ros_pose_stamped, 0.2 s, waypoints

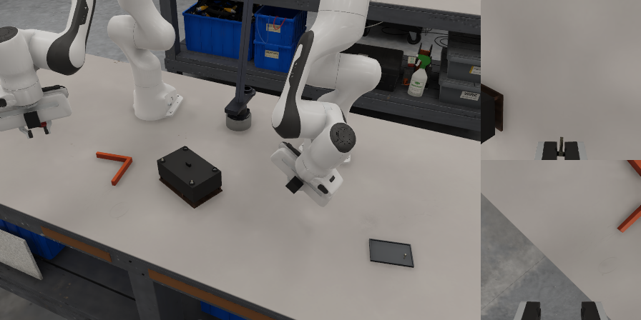R 615 -336 1018, -1 0 -100, -76 65 0, 33. L 386 344 883, -22 -43 -88, 17 87 -46, 6. Camera 1274 567 1697, -71 -31 -63, -41 91 1
right_pose: {position: {x: 0.6148, y: -0.3357, z: 1.0185}, orientation: {x: 0.420, y: -0.907, z: -0.001, w: 0.003}}
right_gripper: {position: 0.0326}
left_pose: {position: {x: 0.3863, y: 0.3440, z: 0.8830}, orientation: {x: -0.109, y: -0.963, z: 0.231, w: 0.090}}
left_gripper: {position: 0.0060}

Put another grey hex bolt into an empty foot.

right_pose: {position: {x: 0.6147, y: -0.3359, z: 1.0185}, orientation: {x: 0.420, y: -0.907, z: -0.001, w: 0.002}}
left_pose: {position: {x: 0.3782, y: 0.2951, z: 0.8913}, orientation: {x: -0.219, y: -0.950, z: 0.217, w: 0.056}}
left_gripper: {position: 0.0000}
